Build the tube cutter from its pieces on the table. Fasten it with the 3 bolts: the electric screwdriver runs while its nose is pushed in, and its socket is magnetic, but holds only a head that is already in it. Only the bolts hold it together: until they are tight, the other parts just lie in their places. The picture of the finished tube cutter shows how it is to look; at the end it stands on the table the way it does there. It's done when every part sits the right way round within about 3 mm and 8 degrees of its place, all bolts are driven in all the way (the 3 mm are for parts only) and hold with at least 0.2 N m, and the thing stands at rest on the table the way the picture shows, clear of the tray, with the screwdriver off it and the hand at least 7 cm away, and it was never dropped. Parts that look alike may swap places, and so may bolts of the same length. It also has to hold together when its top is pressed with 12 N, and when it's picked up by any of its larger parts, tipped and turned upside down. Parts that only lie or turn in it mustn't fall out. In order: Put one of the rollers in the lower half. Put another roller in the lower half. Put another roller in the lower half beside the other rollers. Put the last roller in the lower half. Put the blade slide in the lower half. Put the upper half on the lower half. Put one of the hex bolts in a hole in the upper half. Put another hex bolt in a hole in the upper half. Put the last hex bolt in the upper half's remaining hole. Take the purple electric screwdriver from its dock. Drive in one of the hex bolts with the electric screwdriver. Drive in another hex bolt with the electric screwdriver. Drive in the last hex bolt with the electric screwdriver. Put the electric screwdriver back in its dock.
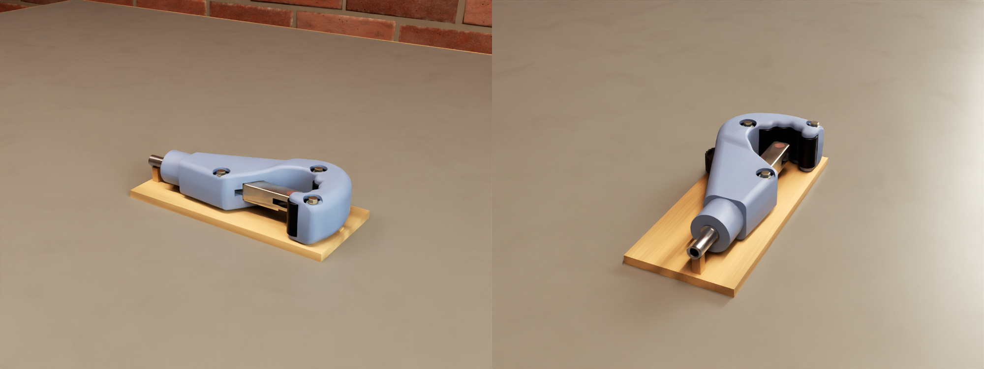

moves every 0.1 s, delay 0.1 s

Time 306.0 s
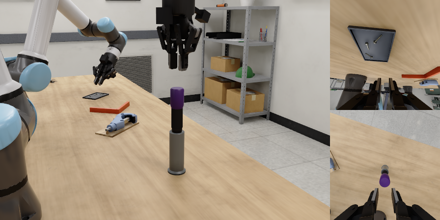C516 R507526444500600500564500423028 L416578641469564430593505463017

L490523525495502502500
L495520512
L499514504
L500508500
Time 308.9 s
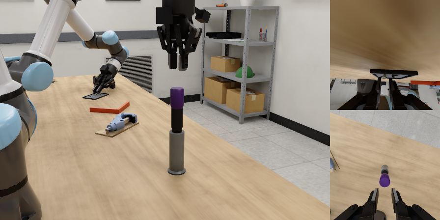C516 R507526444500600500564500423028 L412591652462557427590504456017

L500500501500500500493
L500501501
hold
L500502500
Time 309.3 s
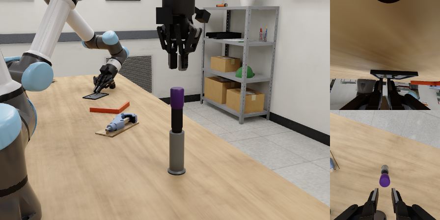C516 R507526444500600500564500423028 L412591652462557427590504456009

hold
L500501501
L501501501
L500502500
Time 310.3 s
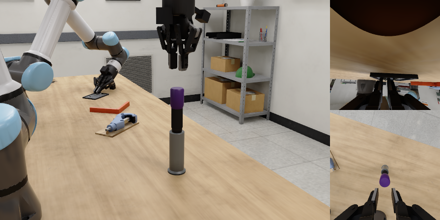C516 R507526444500600500564500423028 L412592652462557427590504456009

hold
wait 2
L499500499500500500491
hold
hold
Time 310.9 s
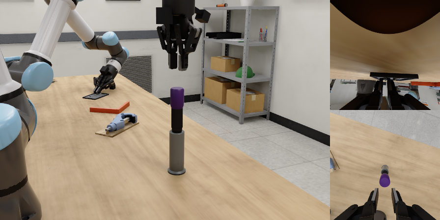C516 R507526444500600500564500423028 L412592652462557427590504456006

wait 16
L501497500
L501493501
L501483499501500499500
L502473495502500499500
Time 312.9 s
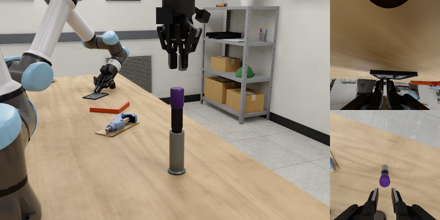C516 R507526444500600500564500423028 L412591652462557427590504456006

L506470485505501496500
L511473471508502492500
L514478462511502490500
L514484459513501489500
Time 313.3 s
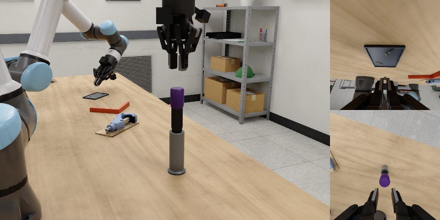C516 R507526444500600500564500423028 L415579645465565432589502455006

L514490457513501488500
L515494456513502488500
L517496456513502489500
L518497454514502488500
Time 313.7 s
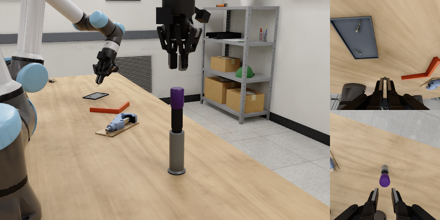C516 R507526444500600500564500423028 L421574626475581448588496452006

L518498454514503488500
L518498453514503488500
L518498453514502489500
L518498455513502489500
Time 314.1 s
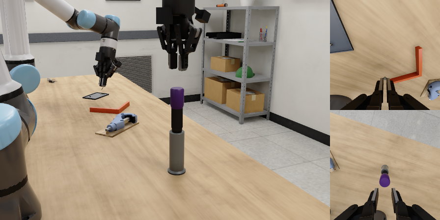C516 R507526444500600500564500423028 L429573606488594468584493447006

L518499455514503489500
L516500458514503489500
L517501457514503489500
L518501456514503490500
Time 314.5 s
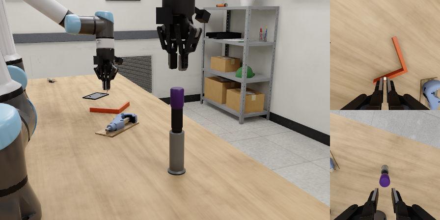C516 R507526444500600500564500423028 L437572586502599489581492442006

L518501454514503490500
L519500454514503490500
L519500454514503490500
L519501455514503491500
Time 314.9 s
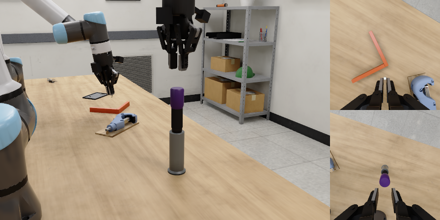C516 R507526444500600500564500423028 L445572566516598510577494436006

L519503457514503491500
L519505457514503491500
L516509463511503493500
L513514471507502496500
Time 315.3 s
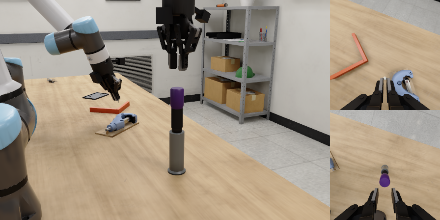C516 R507526444500600500564500423028 L453573546529591530574499433006

L509515483503501498500
L504514493
L501509499
hold
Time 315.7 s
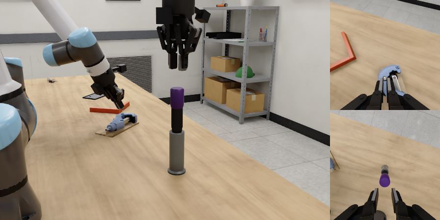C516 R507526444500600500564500423028 L457579538533587536573501431006

hold
hold
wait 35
L500501500
hold
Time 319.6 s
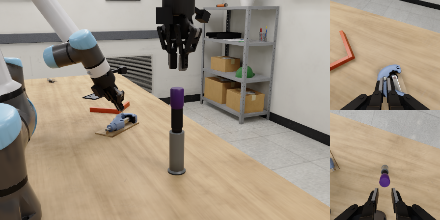C516 R507526444500600500564500423028 L457580538533587535572500431006

L499502499
L499502499499500499500
L500502500
L500502501
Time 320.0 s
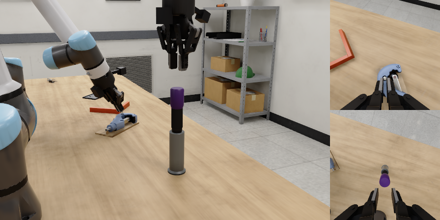C516 R507526444500600500564500423028 L457581537534587535573499431006

L499502500
hold
L500502499
L500502500
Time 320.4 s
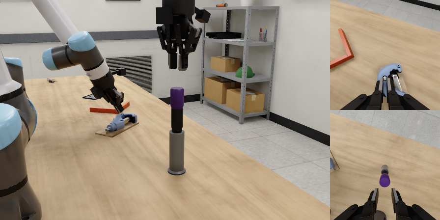C516 R507526444500600500564500423028 L456581537534587535573499431006

hold
hold
L501501500
hold
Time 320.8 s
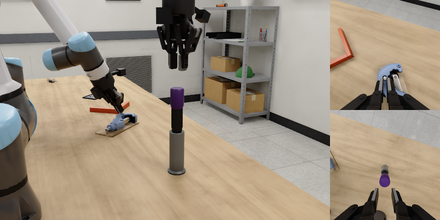C516 R507526444500600500564500423028 L456582537534587535573499431006

L500501499
hold
hold
L500501500
hold
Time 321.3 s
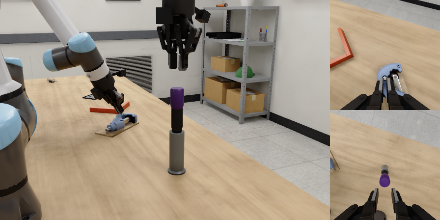C516 R507526444500600500564500423028 L456582537534587535573499431006

hold
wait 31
L500501500
L500502500500500499500
hold
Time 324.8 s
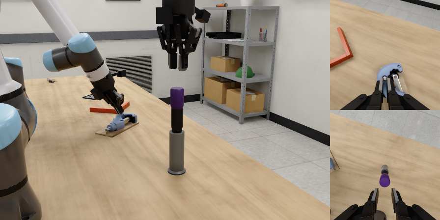C516 R507526444500600500564500423028 L456583537534587535573499431006

L500501500500500499500
L500501500
L500501500
L500501500
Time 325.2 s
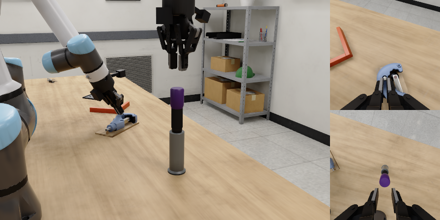C516 R507526444500600500564500423028 L456583537535587535573498431006

L500501500500500500514
L500501500500500500507
hold
hold
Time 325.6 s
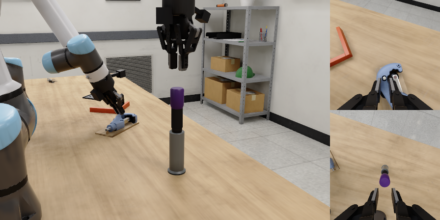C516 R507526444500600500564500423028 L457583537535587535573498431012

hold
hold
hold
hold
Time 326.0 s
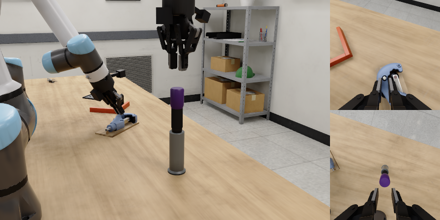C516 R507526444500600500564500423028 L456583537535587535573498431013

hold
hold
hold
hold
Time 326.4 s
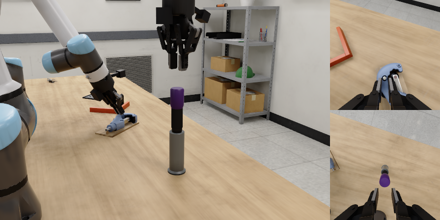C516 R507526444500600500564500423028 L456583537535587535573498431013

hold
hold
hold
hold
